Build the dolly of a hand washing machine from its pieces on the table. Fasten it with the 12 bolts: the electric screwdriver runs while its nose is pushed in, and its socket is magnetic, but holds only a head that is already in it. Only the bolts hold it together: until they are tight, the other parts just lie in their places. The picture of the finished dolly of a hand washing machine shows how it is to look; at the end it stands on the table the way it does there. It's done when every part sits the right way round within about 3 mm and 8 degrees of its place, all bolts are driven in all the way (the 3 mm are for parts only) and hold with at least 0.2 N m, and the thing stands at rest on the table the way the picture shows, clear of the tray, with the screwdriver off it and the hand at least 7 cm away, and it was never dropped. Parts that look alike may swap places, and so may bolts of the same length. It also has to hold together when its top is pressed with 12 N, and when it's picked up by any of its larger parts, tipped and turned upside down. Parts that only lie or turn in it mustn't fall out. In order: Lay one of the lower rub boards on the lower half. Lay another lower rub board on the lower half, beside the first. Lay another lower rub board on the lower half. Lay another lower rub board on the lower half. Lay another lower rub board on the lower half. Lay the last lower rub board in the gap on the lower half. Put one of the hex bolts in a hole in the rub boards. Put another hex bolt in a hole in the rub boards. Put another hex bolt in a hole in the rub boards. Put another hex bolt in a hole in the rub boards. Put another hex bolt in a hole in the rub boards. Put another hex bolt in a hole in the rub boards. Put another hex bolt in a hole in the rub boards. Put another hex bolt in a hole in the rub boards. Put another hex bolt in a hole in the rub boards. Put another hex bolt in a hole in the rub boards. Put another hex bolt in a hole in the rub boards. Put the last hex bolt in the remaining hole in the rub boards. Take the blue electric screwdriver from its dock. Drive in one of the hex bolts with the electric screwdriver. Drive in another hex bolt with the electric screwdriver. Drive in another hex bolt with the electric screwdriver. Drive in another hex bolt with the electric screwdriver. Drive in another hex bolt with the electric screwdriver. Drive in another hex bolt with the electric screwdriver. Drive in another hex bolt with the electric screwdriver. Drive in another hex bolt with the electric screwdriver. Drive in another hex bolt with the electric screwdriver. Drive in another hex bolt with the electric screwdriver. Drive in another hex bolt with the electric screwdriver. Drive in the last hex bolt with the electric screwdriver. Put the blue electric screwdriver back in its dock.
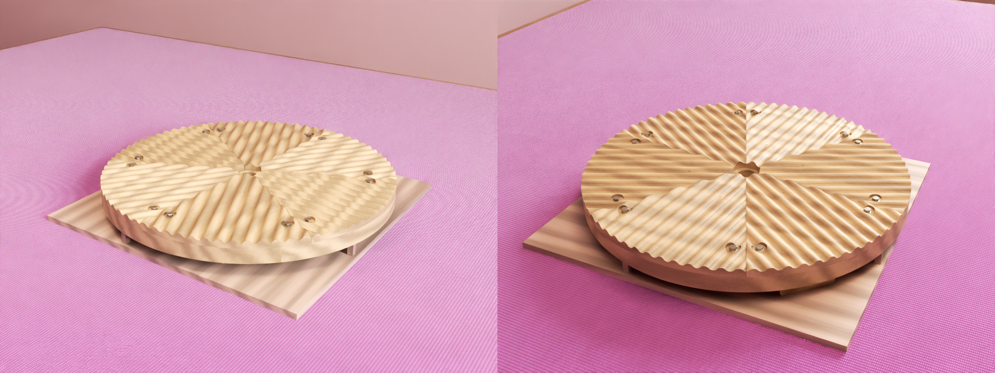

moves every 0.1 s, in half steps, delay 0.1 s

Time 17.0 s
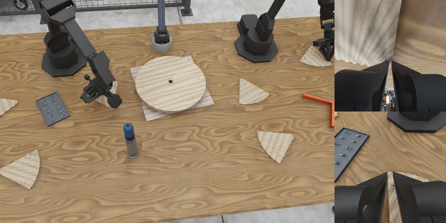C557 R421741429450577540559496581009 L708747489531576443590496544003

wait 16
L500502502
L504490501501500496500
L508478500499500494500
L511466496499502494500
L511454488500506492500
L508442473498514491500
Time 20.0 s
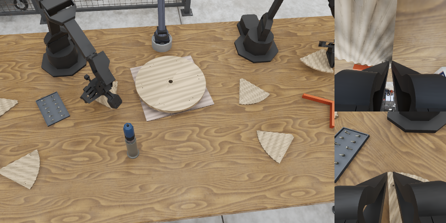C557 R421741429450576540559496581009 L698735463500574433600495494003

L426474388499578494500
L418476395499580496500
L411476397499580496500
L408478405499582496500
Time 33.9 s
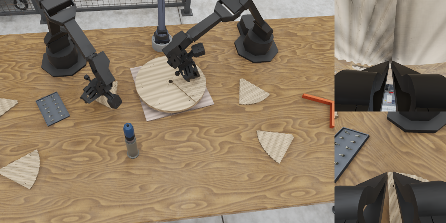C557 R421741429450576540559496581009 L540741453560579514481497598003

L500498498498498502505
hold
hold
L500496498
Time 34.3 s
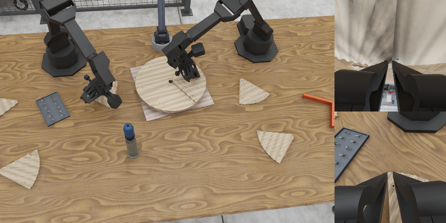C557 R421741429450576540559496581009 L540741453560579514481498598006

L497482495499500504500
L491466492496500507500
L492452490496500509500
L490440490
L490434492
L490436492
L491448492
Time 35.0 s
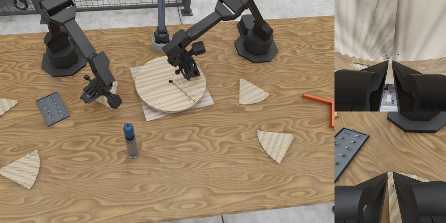C557 R421741429450576540559496581009 L540737452560579514481498598006

L491458492496502507500
L493464492
hold
hold
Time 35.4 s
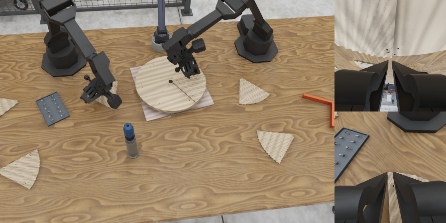C557 R421741429450576540559496581009 L539734452560579514481497598006

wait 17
R503494497
hold
hold
hold
hold
hold
hold
hold
hold
hold
hold
hold
hold
hold
hold
hold
hold
L494468489498498512504
L493462476502496521500
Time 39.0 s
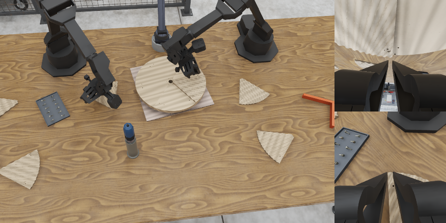C557 R421741429450576540559496581009 L539734452560579514481497598006

L496452452509492535500
L499444418515486552500
L506438387516480567500
L515438364512474576500
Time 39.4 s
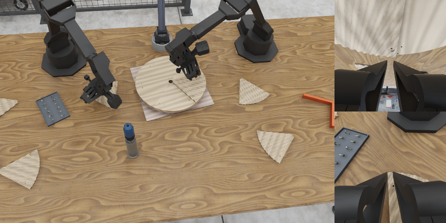C557 R421741429450576540559496581009 L540732446547585523480485597010

L522442356505470581500
L531450355497470581500
L537456356490468578500
L544458360481468572500
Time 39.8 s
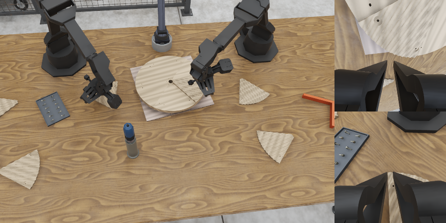C557 R421741429450576540559496581009 L544729427512593534475470592010

L550458361474466564500
L558458363469464559500
L567460365464462552500
L578464371462462545500
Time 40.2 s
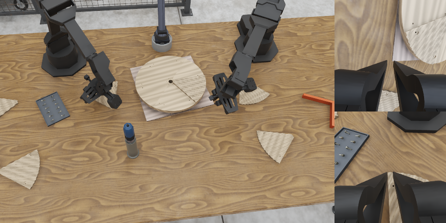C557 R421741429450576540559496581009 L554728403470593522468468589010

L588466375459462538500
L598468384458460532500
L607476390460460526500
L616490396462458523500
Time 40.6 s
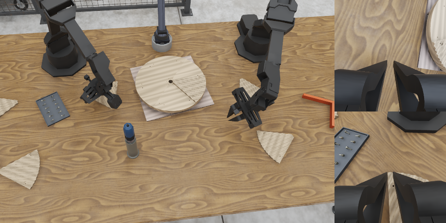C557 R421741429450576540559496581009 L568728384450587498455477586010

L621498401464458517500
L626504408465458513500
L630508417465458509500
L634514428468458506500
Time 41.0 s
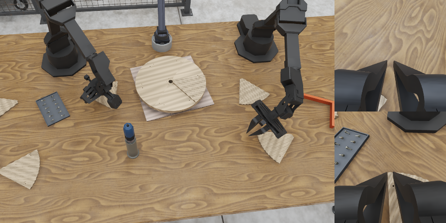C557 R421741429450576540559496581009 L588730368446579470439488578010

L636516437471456504500
L635518443473458500500
L623520452476462499500
L595518465482470498500
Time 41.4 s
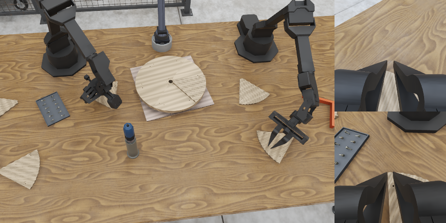C557 R421741429450576540559496581009 L609734359455572448423498564010

L564514477488478498500
L533504487
hold
hold
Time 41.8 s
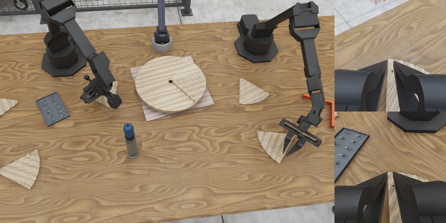C557 R421741429449576540559496581009 L620737355462570439416502555010

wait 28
L503490497
L503494497
L503502495
L505512495
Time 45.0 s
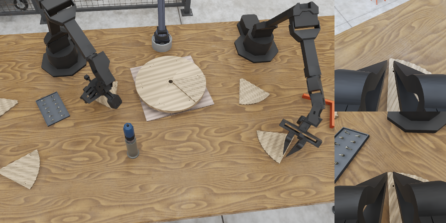C557 R421741429449576540559496581009 L620738355462569439416502555010

L505518495
L507518495
L507516495498496500500
L507510495
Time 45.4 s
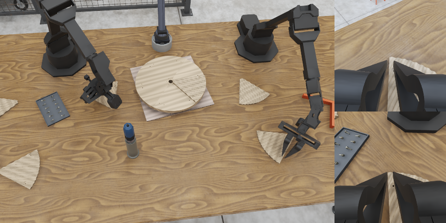C557 R421741429449576540559496581009 L620741355462569439417503555010

L507506497
L504504499
hold
L504498499
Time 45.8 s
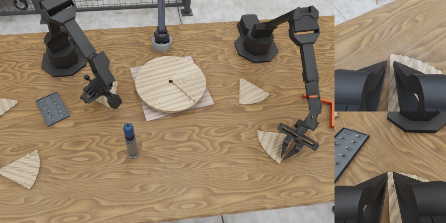C557 R421741429449576540559496581009 L620744355463570439416503554010

hold
hold
hold
L504496499500500500497
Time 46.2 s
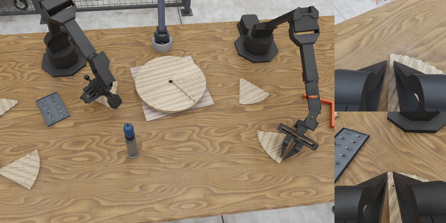C557 R421741429449576540559496581009 L620745355463569438416503554011

hold
hold
hold
L505494497498500500495
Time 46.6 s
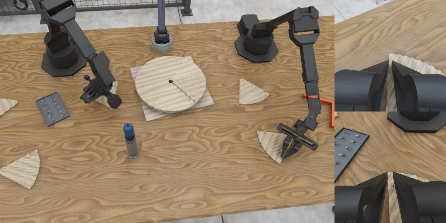C557 R421741429449576540559496581009 L620745355462569439416502554005

hold
hold
hold
hold
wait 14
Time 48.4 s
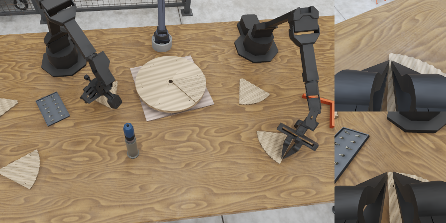C557 R421741429449576540559496581009 L620745355462569439416502554003

L503478495496500499500
L502454490492500498500
L499436487488502499500
L490424488488504499500
L477412491486508499500
L460404494486516499500
L436402501488526499500
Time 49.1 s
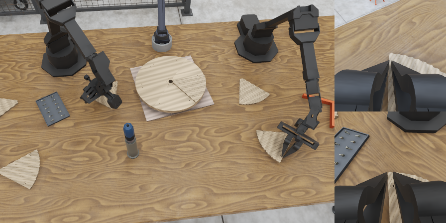C557 R421741429449576540559496581009 L619741355461569439417503556003

L412404508488536498500
L392408516488544498500
L379414523486552497500
L373420532486554497500
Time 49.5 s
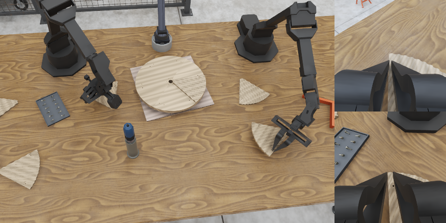C557 R421741429449576540559496581009 L603734359448569449432503573003

L372422536486556497500
L372424542488556499500
L373426549488558499500
L376434555488558499500
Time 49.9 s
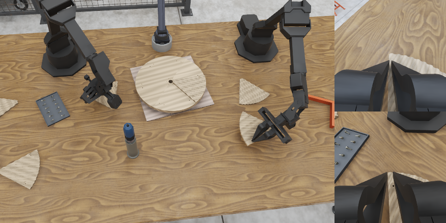C557 R421741429449576540559496581009 L583731367436569467458504590003

L379444560490558500500
L382454567492558500500
L385464572494560501500
L390470577494560501500
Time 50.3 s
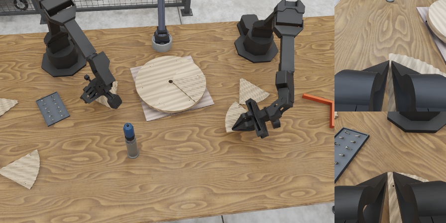C557 R421741429449576540559496581009 L565728379429569488489505599003

L393472580494562501500
L398476585494562501500
L401476589494562501500
L406478597494562501500
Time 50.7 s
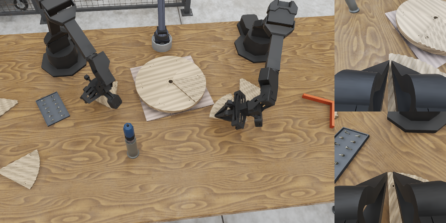C557 R421741429449576540559496581009 L551727391428569509518507598003

L409480601496562501500
L414482606496564501500
L418482609496564501500
L423484612494564501500
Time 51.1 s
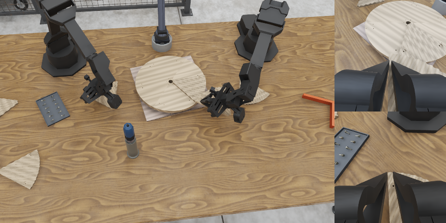C557 R421741429449576540559496581009 L535727410437570535555508583003

L429484614494566501500
L434486617494566501500
L440486620496568501500
L447490624496568501500
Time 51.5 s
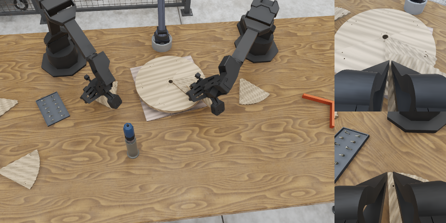C557 R421741429449576540559496581009 L525727429454571554581509558003

L453492627496568501500
L461496627496568501500
L469500628496568501500
L477506630496570501500
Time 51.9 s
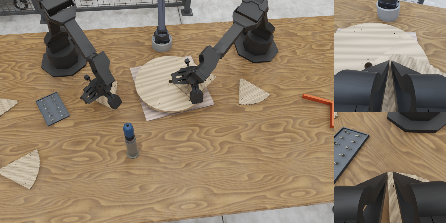C557 R421741429449576540559496581009 L519728447474572565595509529003

L484514632498570500500
L494518623498564498500
L500518608500556498500
L503514580498544500500
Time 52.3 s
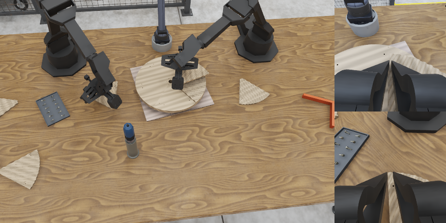C557 R421741429449576540559496581009 L516731470502573569599509487003

L504510556500532500500
L503504533500520500500
L503500517
L503496507500506500500
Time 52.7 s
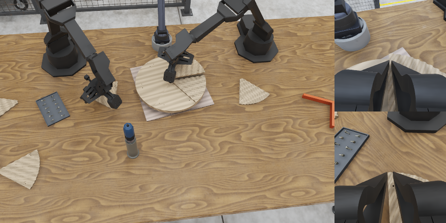C557 R421741429449576540559496581009 L516733477512573568596509473003

hold
L502494502
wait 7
L496492501
L494492499498502500500
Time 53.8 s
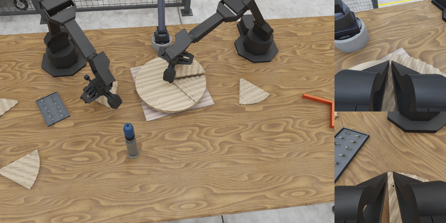C557 R421741429449576540559496581009 L516734477513573567596508473003

L492496498
L489500496496504499500
L489502496
L491502494
